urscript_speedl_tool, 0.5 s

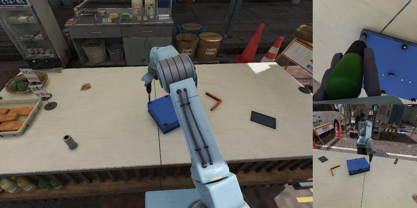R -38 545 712, -27 94 19, 56 -1 83, 31. Base. Camera 801, 0 72 70, 100 0 0

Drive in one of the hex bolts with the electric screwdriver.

speedl(in_tool([-0.012, -0.003, 0.000, -0.23, 0.00, 0.65]), a=5)
rq_move(253)
set_base([0.000, 0.000, 0.000])
